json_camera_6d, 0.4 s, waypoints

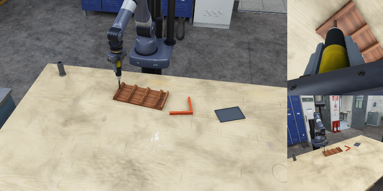R -149 -157 1780, 1 74 67, 65 -51 56, 36. Base. Camera 1256, -2 -74 -67
{"arm": {"position": [-0.149, -0.157, 1.780], "rotation": [-0.757, -0.430, 0.491, 0.653, -0.515, 0.555], "gripper": 0.036}, "base": [0.000, 0.000, 0.000]}

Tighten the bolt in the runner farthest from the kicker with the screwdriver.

{"arm": {"position": [-0.149, -0.154, 1.782], "rotation": [-0.766, -0.417, 0.490, 0.643, -0.520, 0.563], "gripper": 0.000}, "base": [0.000, -0.001, 0.000]}
